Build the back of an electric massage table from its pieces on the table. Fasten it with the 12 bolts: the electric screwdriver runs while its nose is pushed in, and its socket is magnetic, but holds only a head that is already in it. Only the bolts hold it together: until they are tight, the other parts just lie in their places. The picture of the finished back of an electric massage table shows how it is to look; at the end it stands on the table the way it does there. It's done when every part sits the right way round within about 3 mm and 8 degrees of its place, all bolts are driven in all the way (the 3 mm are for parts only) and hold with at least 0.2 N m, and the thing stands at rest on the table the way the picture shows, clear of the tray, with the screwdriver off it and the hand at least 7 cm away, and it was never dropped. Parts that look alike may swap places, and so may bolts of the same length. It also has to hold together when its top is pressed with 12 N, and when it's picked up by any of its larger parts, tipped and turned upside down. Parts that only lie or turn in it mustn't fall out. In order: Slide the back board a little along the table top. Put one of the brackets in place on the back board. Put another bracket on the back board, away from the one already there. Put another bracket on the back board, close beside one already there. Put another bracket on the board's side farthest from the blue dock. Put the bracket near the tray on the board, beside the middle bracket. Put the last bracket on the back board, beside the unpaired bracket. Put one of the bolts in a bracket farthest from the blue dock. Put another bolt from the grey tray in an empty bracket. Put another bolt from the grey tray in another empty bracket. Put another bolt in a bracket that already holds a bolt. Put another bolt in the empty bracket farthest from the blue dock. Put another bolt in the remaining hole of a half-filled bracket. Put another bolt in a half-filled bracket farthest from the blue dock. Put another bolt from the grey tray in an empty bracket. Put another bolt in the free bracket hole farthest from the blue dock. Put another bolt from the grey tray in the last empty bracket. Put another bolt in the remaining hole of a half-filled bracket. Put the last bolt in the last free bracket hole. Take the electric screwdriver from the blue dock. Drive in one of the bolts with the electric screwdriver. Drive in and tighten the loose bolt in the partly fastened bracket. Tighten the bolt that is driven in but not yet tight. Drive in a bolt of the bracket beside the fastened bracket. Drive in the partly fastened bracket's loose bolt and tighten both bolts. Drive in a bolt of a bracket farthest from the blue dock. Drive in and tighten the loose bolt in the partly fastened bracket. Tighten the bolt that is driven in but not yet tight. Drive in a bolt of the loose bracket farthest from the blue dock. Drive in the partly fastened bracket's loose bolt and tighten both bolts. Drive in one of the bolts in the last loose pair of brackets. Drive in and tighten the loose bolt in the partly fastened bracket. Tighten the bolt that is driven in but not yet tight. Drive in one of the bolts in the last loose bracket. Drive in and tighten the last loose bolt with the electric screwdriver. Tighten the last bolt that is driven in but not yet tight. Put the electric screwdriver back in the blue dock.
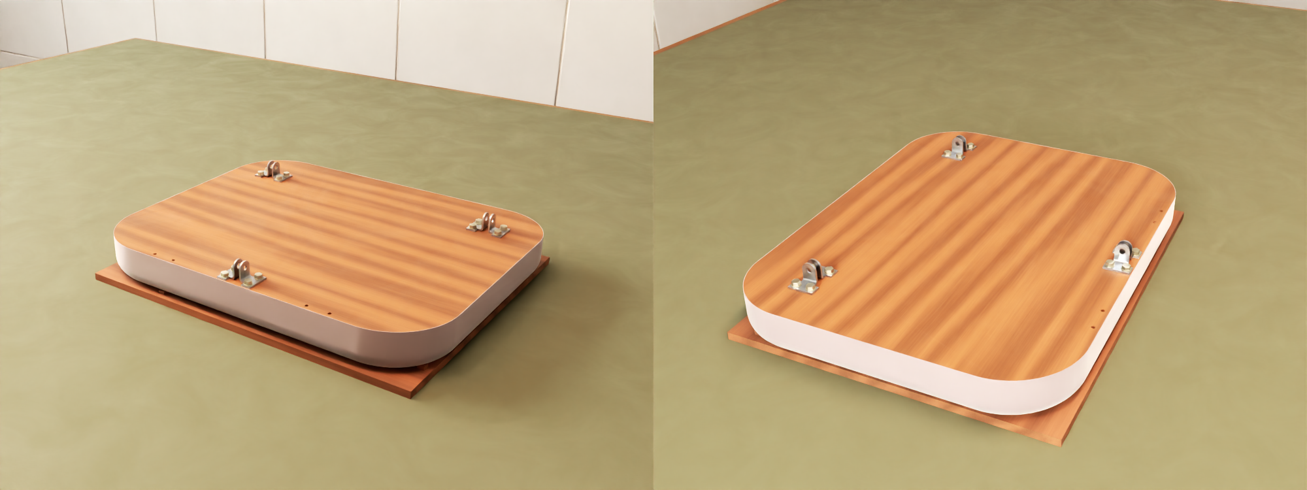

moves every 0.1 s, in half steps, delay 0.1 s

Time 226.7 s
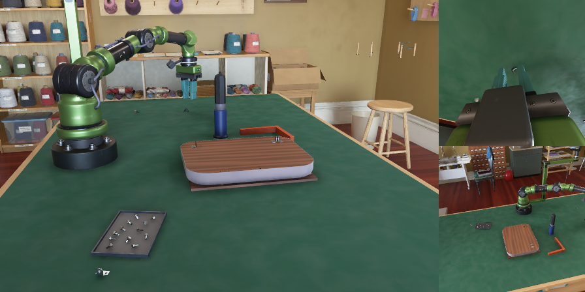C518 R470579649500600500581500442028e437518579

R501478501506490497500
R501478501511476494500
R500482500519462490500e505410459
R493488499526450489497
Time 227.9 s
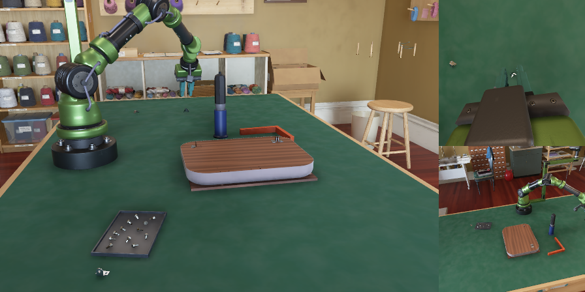C518 R466575646477583550591500542022e461497549

R498516490528442520500
R498518490524446521500
R498520490519454520500
R498522493515460516500
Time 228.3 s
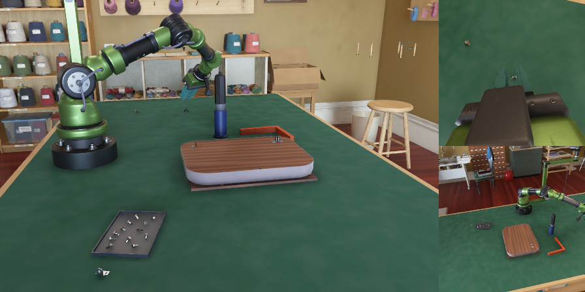C518 R465578644444567549566501575022e471517548

R499522499511468515500
R499522499506476511500
R499514499505486507500
hold
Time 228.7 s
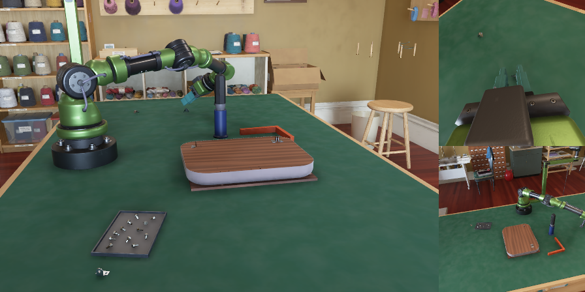C518 R465582644430558540550500587022e470528555

R500502500
R500500500
hold
hold
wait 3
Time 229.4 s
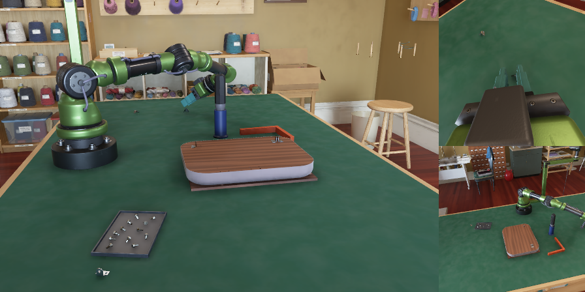C518 R465583644428557539548500588022e469530556

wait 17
R500504500
R500508500
R500512500
R500512500
R500514500
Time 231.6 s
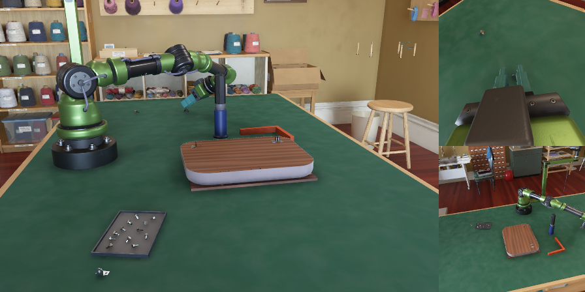C518 R465585644428557539548500588022e469532556

R500514500
R499512499
R500510500
R500508500
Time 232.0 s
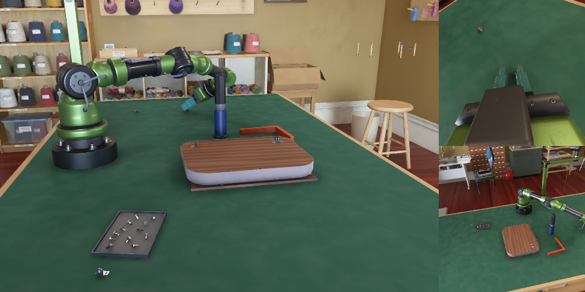C518 R465587644428557539548500588022e469533556

R499508501
R500506500
R500504500
R501504499
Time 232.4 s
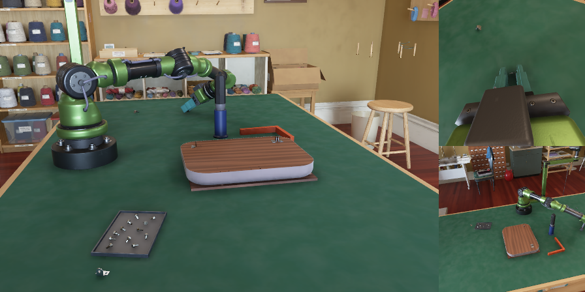C518 R465589644428557539548500588022e469534556

hold
R501502499
hold
R500502500500498500494
hold
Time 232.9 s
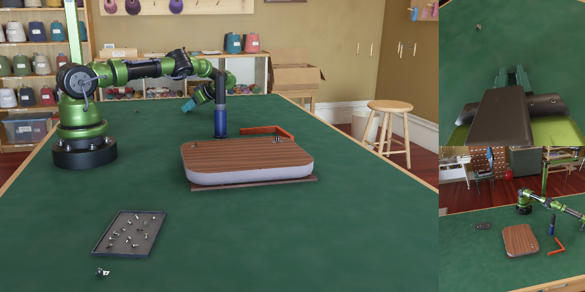C518 R465589644428557539548500588022e469535557

hold
hold
R501502501499500499494
hold
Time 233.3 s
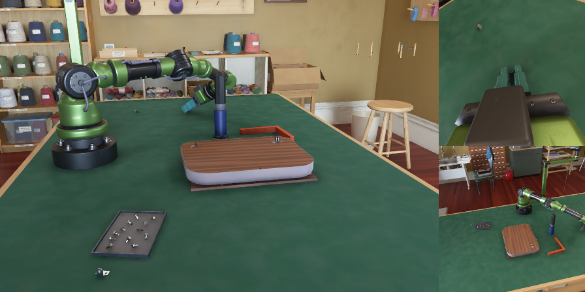C518 R465589643427557539547500588012e469535557

R500502500500500500496
hold
R500502500500500500496
hold
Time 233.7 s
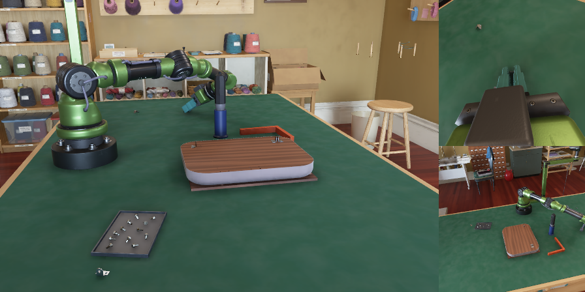C518 R465589644427557539547500588012e469535557

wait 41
R500494500
R500482500500500497500
R500464497500500497500
R499452489498500496500
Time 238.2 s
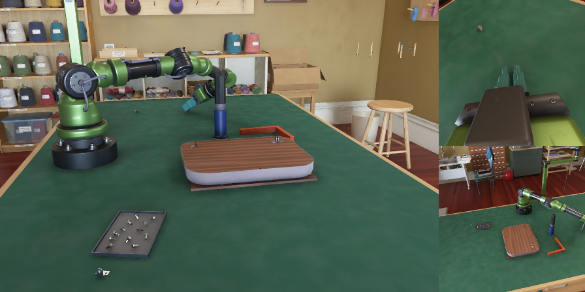C518 R465585643428558539547500588012e469532556

R500436476495500493500
R498424463494500489500
R502420450492500485500
R505420437491500483500
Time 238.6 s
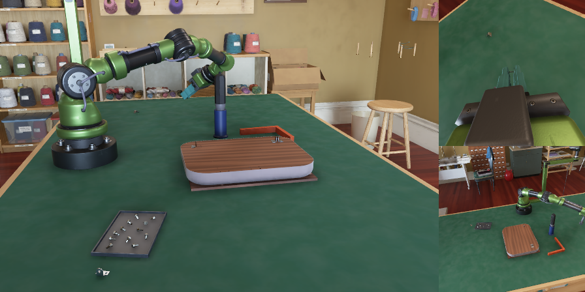C518 R465570636433565537548500588012e471514547

R508420429491500483500
R509422424489498485500
R511430422488498484500
R514438419489498482500
